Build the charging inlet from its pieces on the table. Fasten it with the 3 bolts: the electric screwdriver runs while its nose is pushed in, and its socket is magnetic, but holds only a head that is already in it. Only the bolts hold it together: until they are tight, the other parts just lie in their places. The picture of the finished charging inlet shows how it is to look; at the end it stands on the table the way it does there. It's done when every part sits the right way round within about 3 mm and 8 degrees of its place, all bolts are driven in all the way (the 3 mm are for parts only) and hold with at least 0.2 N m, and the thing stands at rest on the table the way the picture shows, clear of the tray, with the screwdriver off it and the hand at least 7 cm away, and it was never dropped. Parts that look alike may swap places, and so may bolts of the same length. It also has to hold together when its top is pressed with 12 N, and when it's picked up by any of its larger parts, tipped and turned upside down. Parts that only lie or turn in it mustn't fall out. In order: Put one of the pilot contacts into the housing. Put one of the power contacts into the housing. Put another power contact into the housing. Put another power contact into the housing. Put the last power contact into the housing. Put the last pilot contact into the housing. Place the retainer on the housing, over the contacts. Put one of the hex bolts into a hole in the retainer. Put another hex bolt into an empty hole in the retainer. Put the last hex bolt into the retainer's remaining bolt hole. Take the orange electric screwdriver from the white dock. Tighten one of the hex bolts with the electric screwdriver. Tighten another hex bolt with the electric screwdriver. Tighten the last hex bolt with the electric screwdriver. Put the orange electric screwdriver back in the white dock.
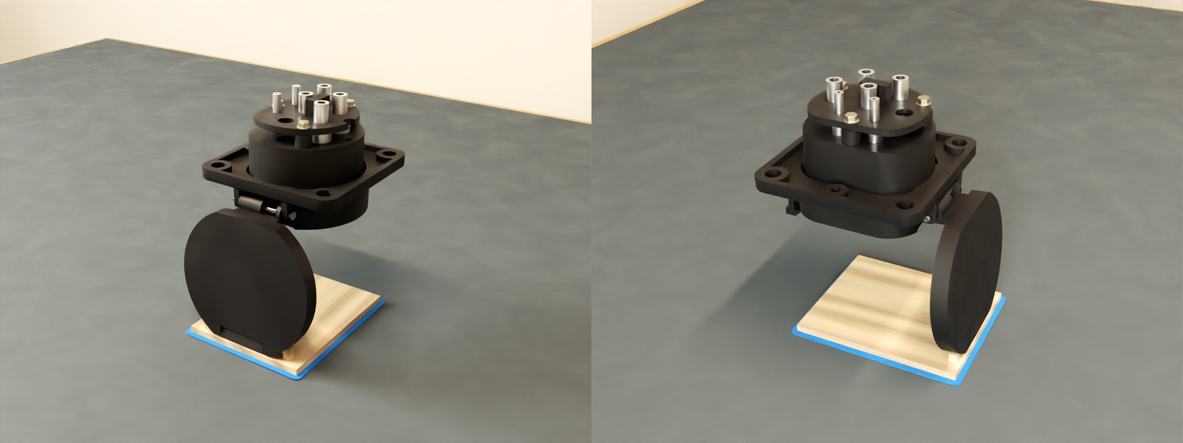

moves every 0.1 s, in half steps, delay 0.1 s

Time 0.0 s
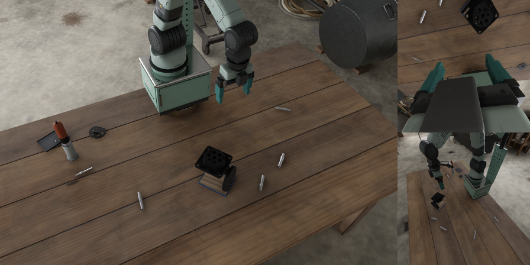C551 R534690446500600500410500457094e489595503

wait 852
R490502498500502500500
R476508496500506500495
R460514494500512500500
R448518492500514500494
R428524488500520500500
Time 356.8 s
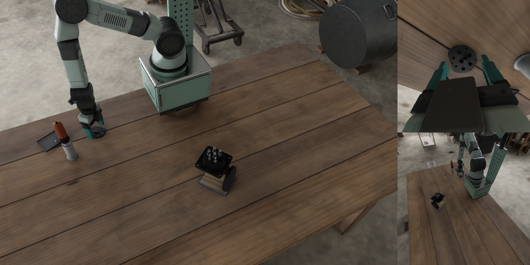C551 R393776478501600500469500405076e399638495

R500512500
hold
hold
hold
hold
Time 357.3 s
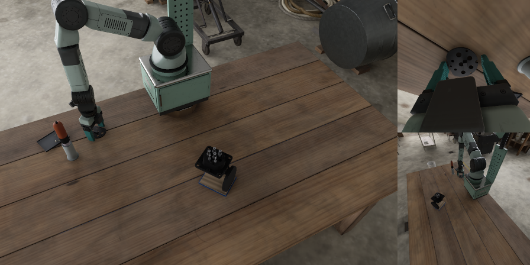C551 R393779477500600500469500405076e400640491

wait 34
R500502500
hold
hold
hold
R500504500502498500460
R500504500502498500460
R500504500500500500460
R502504506500502500460
R502504504502500500490
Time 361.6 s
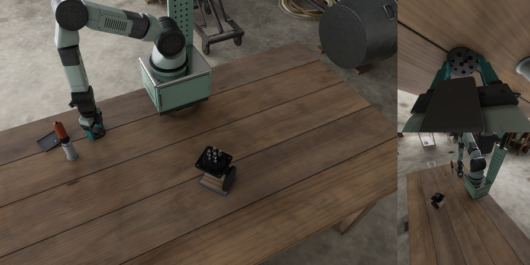C551 R393779477500600500470500405064e400640491

R502504504502500500490
R502504504500500500490
hold
hold
hold
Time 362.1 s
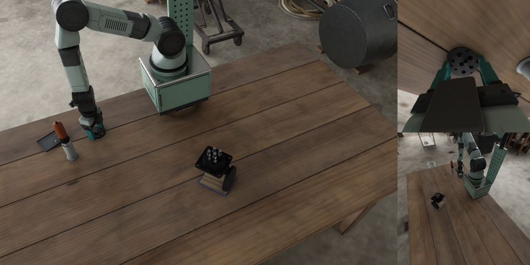C551 R393779477500600500470500405064e401640490

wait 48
R500500502
R500492504
R500474502
R502450500500502500500
R508432496500506498500
R518420488500514498500
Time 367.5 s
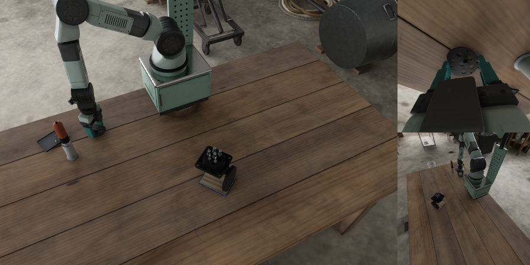C551 R393774478499600500469500405064e401636495

R530426478500522500500
R544452468500530500500e538458488
R554474462500536498500
R560488460500538498500
R560492462500538500500
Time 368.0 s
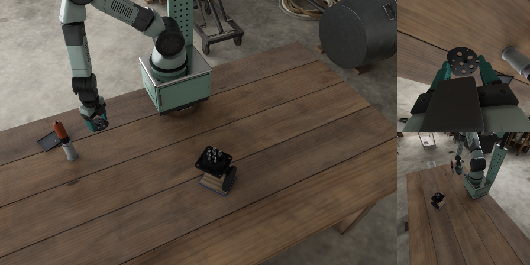C551 R402758471500600500449500414064e409623498

R560494460500538500500
R558492462502538500500
R556492464502538498500
R558492466500538498500
R556492468500538500500
